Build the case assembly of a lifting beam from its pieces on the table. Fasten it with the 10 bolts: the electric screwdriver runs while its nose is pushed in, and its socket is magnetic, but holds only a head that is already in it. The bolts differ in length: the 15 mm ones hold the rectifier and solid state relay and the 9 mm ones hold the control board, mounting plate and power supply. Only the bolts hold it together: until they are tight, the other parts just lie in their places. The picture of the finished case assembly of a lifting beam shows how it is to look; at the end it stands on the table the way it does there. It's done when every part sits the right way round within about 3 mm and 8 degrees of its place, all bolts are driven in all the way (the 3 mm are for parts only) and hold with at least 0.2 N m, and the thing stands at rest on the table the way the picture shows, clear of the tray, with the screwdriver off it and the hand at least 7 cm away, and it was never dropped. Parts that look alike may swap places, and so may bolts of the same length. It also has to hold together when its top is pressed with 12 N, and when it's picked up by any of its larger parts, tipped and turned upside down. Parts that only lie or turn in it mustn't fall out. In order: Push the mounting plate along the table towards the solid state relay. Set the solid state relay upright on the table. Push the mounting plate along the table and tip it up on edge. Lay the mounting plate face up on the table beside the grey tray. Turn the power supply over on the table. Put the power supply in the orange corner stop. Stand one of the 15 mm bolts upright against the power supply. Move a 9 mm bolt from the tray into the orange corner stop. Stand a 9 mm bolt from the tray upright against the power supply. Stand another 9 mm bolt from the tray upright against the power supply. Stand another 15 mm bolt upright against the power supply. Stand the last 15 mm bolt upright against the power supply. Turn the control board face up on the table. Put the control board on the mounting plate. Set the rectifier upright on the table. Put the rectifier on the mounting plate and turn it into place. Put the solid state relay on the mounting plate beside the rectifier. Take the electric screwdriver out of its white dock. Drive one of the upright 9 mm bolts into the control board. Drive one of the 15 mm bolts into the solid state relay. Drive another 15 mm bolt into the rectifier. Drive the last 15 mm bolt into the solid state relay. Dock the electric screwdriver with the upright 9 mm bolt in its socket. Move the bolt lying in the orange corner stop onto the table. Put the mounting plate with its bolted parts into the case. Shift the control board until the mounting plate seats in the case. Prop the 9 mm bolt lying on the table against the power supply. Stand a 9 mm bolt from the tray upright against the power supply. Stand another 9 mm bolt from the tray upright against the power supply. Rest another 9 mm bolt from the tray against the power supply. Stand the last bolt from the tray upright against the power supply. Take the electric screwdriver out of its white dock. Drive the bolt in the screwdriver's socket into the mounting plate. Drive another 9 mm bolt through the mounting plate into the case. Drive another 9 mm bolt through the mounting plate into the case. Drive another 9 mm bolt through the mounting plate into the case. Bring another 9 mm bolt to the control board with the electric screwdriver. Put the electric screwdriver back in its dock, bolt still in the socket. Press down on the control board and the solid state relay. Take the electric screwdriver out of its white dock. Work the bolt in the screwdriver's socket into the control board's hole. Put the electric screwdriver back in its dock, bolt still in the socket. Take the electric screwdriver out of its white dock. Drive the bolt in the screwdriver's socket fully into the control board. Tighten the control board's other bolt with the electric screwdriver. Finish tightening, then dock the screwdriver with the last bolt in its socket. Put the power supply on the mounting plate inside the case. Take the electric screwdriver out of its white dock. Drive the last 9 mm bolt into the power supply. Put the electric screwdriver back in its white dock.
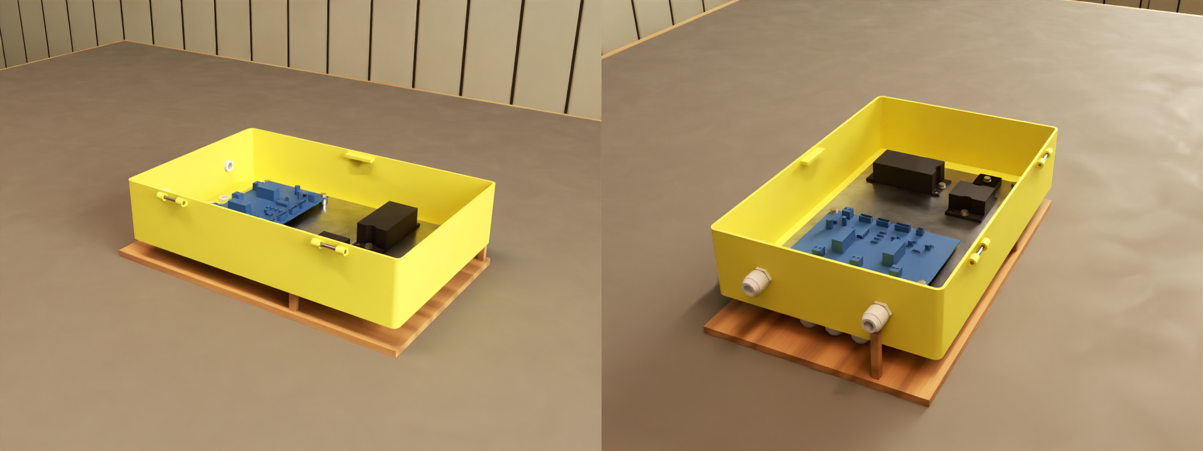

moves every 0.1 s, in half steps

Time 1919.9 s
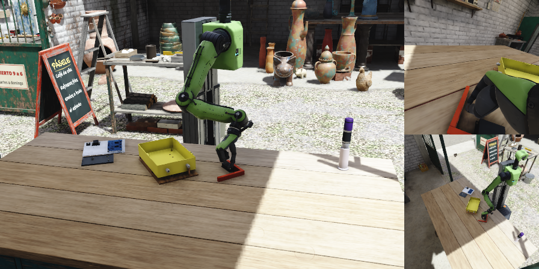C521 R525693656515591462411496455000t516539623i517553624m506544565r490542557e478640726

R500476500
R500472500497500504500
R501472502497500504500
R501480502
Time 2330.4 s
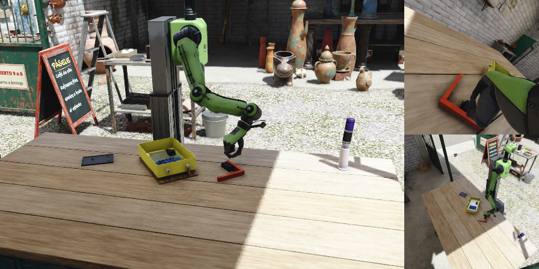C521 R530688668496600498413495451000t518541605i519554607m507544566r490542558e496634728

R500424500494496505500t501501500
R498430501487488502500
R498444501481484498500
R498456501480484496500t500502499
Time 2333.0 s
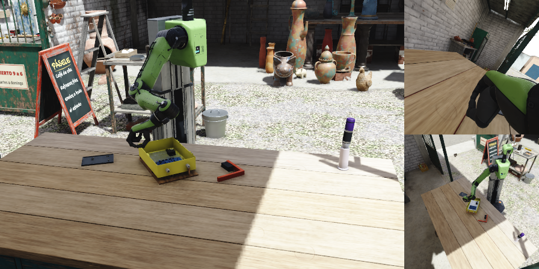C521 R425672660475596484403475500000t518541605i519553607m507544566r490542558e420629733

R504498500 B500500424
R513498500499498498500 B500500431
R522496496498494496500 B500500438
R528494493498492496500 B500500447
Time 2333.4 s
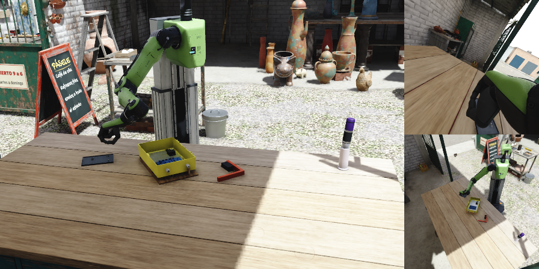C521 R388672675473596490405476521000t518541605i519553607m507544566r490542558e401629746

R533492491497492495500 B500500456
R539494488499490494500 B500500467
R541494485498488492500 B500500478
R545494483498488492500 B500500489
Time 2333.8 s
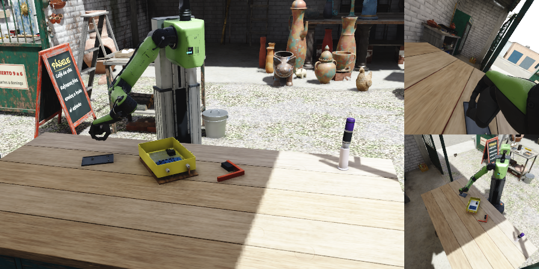C521 R379671682478597489405481524000t518541605i519553607m507544566r490542558e394630753

R545492483498488492500
R537494485498490492500
R526496490497494495500
R515500495498496496500
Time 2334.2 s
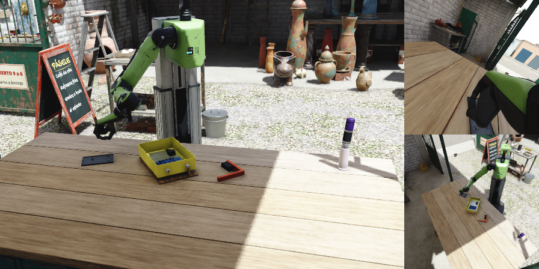C521 R386669679483598487403486519000t518541605i519553607m507544566r490542558e396632752

hold
hold
hold
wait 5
R502500499
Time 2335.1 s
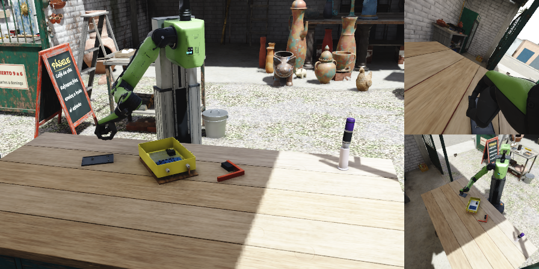C521 R387669679484598486402487518000t518541605i519553607m507544566r490542558e397632752

R505504497502492499500
R510508498506484499500
R514514498508478498500
R519518498508474498500
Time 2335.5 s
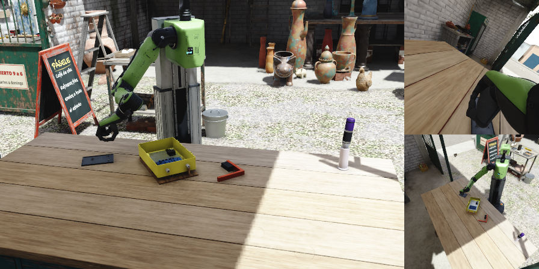C521 R389672679486598489401487505000t518541605i519553607m507544566r490542558e397633753

R523524498510468498500
R526530499510466498500
R528536502510464498500
R529540506510464498500
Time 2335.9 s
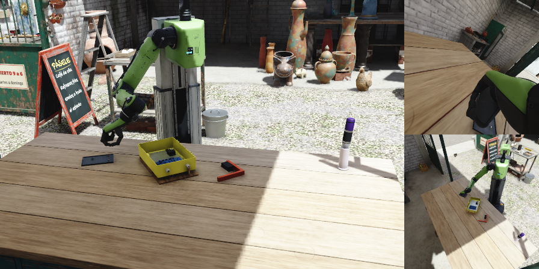C521 R394678679490599493403488480000t518541605i519553607m507544566r490542558e397635757

R528550509510466498500
R528560509509466496500
R525568510508470494500
R522570509506474493500
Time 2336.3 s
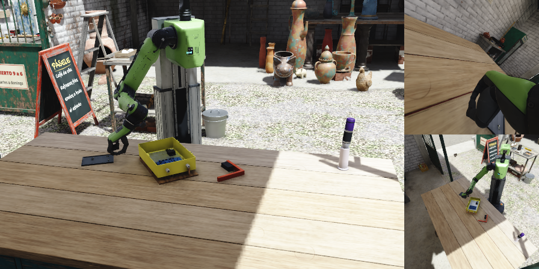C521 R399689681493600497409493460000t518541605i519553607m507544566r490542558e397639762

R516566506504482494500
R508556503504488494500
R505544502502494495500
R503532501500498496500
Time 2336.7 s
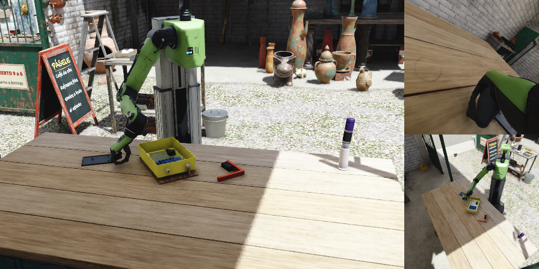C521 R402702682498600499413498451000t518541605i519553607m507544566r490542558e400643765

R503522501
R503518501499498498500
R503510501499498498500
hold
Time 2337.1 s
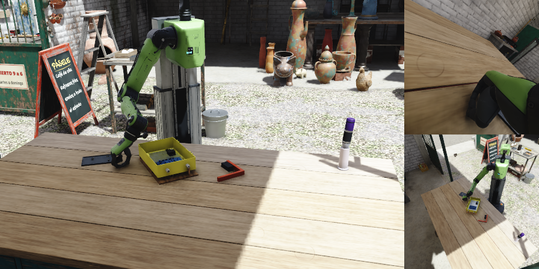C521 R402705683500600499413499450000t518541605i519553607m507544566r490542558e401643766

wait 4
R500502500
R499504498
hold
R500500500
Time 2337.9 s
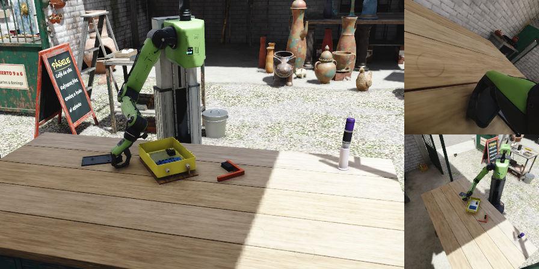C521 R402705682500600499413500450000t518541605i519553607m507544566r490542558e401644766

hold
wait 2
Ri500499500
Rt500501500
Rt500499500i500501500
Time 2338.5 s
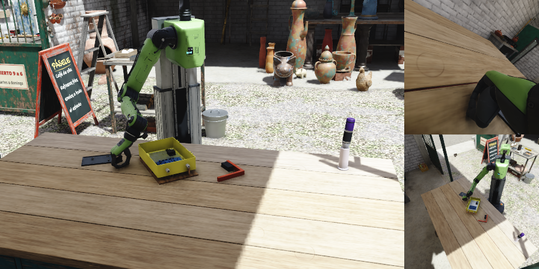C521 R402705682500600499413500450000t518541605i519554607m507544566r490542558e401644766

Rt500498500
hold
Ri500501500m500500502r500499502
Rr500499503
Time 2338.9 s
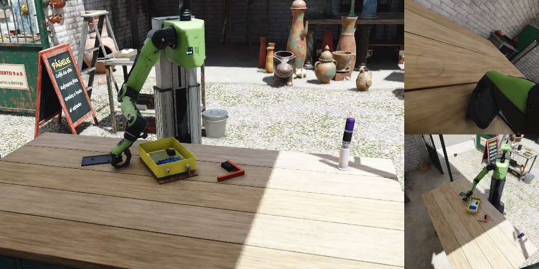C521 R402705682500600499413500450000t518539606i519555607m507544566r490542559e401644766

Rt500499501i500501501m500498504r500499505
Rt500497501i500503501m500498504r500499505
Rm500499504
Ri499502500m499501504
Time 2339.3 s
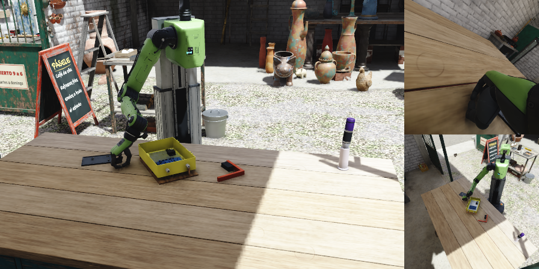C521 R402705682500600499413500450000t518537606i519557608m507542571r490540565e401644766

Rr500500501
Rr500500501
Rm500501501
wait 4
Rt500497500i500502500
R500496500
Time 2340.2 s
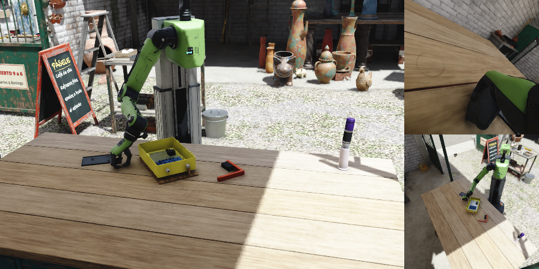C521 R402705682500600499413500450001t518535606i518559608m506544574r490540566e401644766

R501490502501500502500
R499482512499502503500
R497480521500502504500
R498488519499500503500
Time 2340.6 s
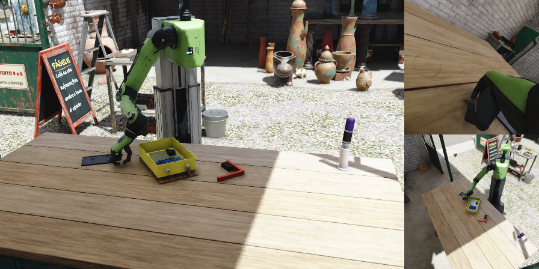C521 R401702685498600499413497451003t518534606i518560608m506544574r490540566e399643767

R499496507
R500500500500500500500
hold
hold
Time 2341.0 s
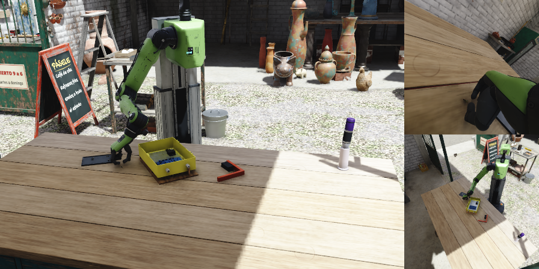C521 R401702685497600499413497451004t518534606i518560608m506544574r490540566e398643768

hold
hold
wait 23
R500496500
R500494500
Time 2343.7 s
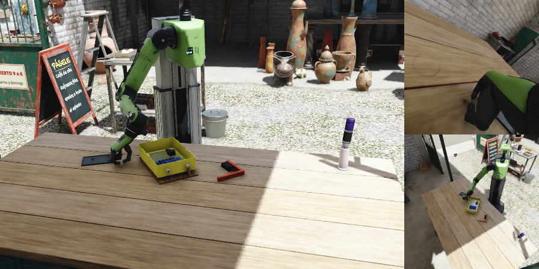C521 R401702685497600499413497451004t518534606i518560608m506544574r490540566e398643768

R500490500501500502500
R500486500
R500484500499500503500
R501486502
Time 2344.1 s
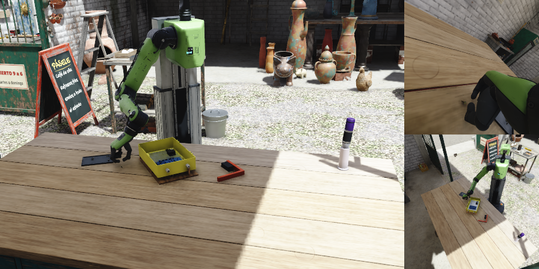C521 R401699685496600499413496451004t518534606i518560608m506544574r490540566e397642768

R501492502
hold
hold
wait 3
Rt500497504i499505506m500500504
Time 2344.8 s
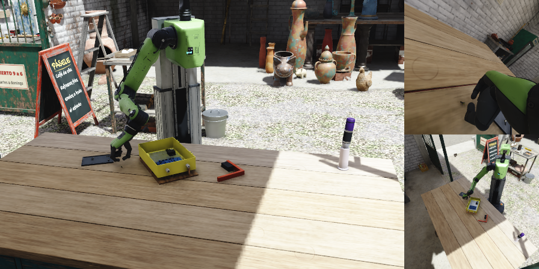C521 R401698685496600499413495451004t518533607i518560608m506544574r490540566e397642768

Rt500485514i498518515m499504521
Rt500471518i502534517m498526543
Rt499463512i505536508m499551544
Rt498471503i505525500m499552527
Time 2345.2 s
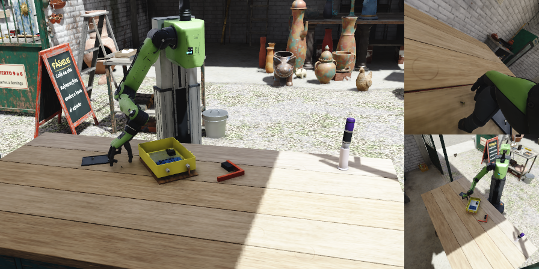C521 R401698685496600499413496451075t517499625i520598626m504579623r490540566e397642768

Rt498483498i504512498m502538507
Rm502518500
Ri502501500
hold
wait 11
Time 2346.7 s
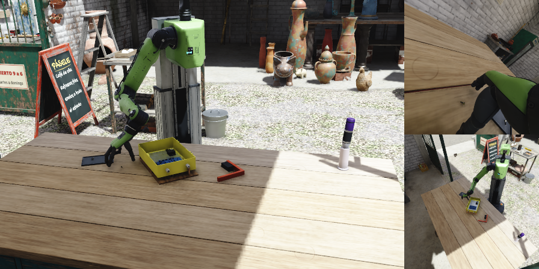C521 R401698685496600499413495451096t516488623i524606624m506606625r490540566e397642768

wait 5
R500496500
R502486499498500501500
R504476494
R510468480494494501500
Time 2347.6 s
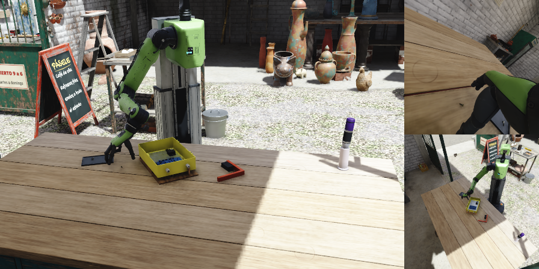C521 R402695685495600497413494451096t516488623i524606624m506606625r490540566e396641767

R516458464491490500500
R522446452487486500500
R526434443484482499500t499511501i500494501m500494500
R529424440482480500500t499516501i500488501m500488500
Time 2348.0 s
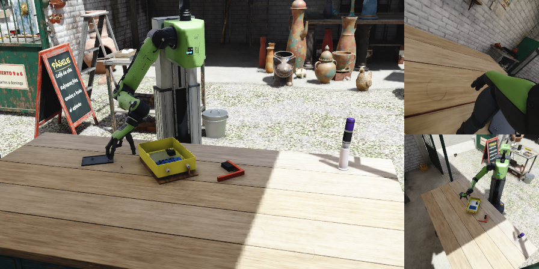C521 R407683674496599487419489442093t515494624i524602625m506603625r490540566e396639763

R531418439480480500500t500511501i500487501m500488500
R530416442480480500500t500506500i500490500m500489500
R532414445478480501500t500510500i500497500m500496500
R529412449478482501500t501521500i499492501m500492500r500500497
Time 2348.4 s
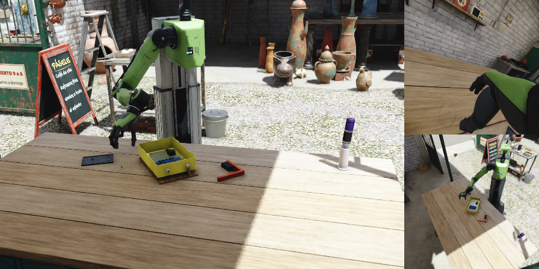C521 R413665662499596473428480433068t515508624i524590626m506591625r490540566e396636758

R528410451479482503500t500499500i500499500m500499500r500500501
R528408456479482503500r500500501
R527406459478482504500m500502500
R527404463478484504500t500496500
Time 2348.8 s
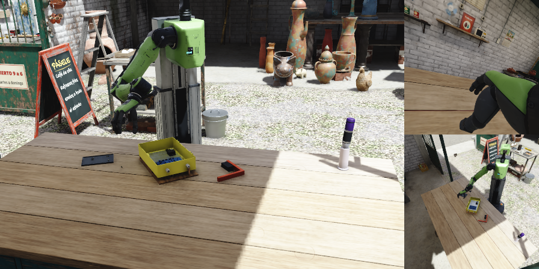C521 R419646652501591458438468429070t515505624i524589626m506589625r490540566e396632752

R526402466478484504500
R525400468478484506500
R524398471478486506500
R522398476478486506500
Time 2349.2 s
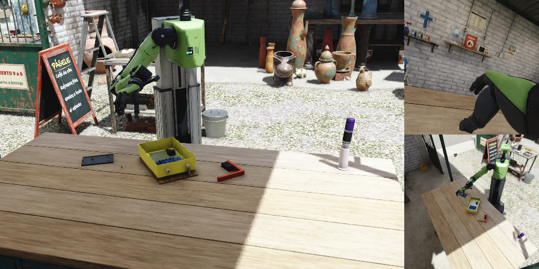C521 R424625645503584445447455428070t515504625i524589626m506589625r490540566e397627747

R521398479478486506500
R519398484479488508500
R518398487477488508500
R518396491477488507500
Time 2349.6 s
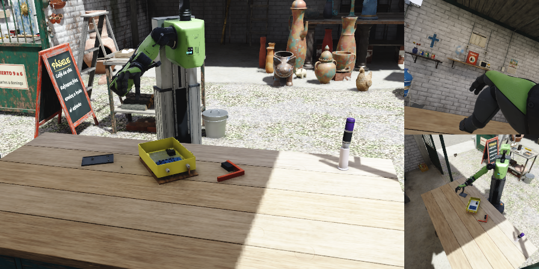C521 R428603641504574433456441432070t515504625i524589626m506589625r490540566e399622741

R514396493477490507500
R513394498477492508500
R512394501477492508500
R510394502477492508500
